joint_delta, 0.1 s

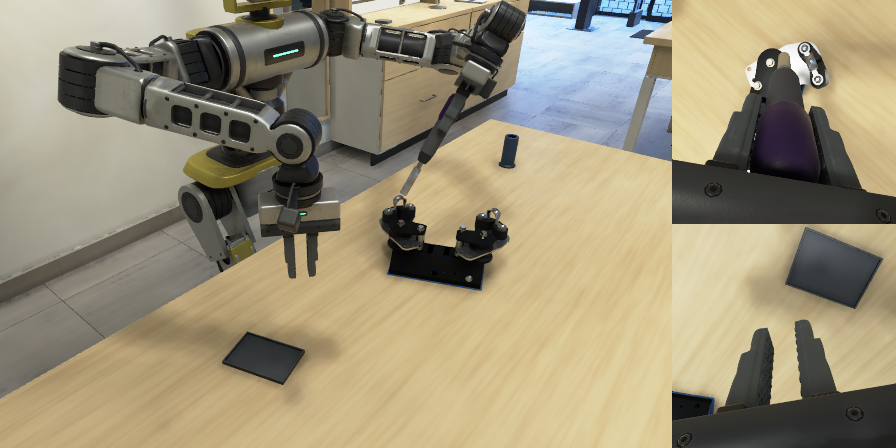R joints 112 58 -120 93 -79 79 71, 469 -340 181, 0 0 -100, -65 -76 0, 18. L joints 80 30 -59 82 -74 103 -98, 457 85 285, -24 -43 -87, -46 84 -29, 35. Torso joints 393. Base. Camera 919 -796 638, -55 66 -51, 77 64 0

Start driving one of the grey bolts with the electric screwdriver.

R495500495501498490501500 L563445417510470497431490 T506
